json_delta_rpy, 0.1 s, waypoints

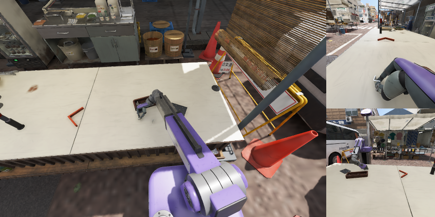R 584 299 792, -56 19 -81, 31 95 1, 0, tips 16 41 120, 17 54 120, 7 33 70, -8 29 64, -17 31 57. Base. Head -5 54. Camera 29 165 1653, 58 -5 -81, -9 -100 0

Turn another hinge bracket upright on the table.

{"arm": {"position": {"x": -0.7, "y": 1.6, "z": 4.4}, "rotation": {"roll": -2.7, "pitch": -8.1, "yaw": 6.2}, "thumb": {"thumb_x": 0.6, "thumb_y": 4.3, "thumb_z": -1.7}, "index": {"index_x": 0.3, "index_y": -3.9, "index_z": -1.3}, "middle": {"middle_x": -0.2, "middle_y": -0.7, "middle_z": 0.6}, "ring": {"ring_x": -0.2, "ring_y": 0.0, "ring_z": -0.2}, "little": {"little_x": 0.8, "little_y": -0.5, "little_z": 1.0}}, "base": {"forward": 0.0, "left": -0.4, "turn_left": 0.0}}
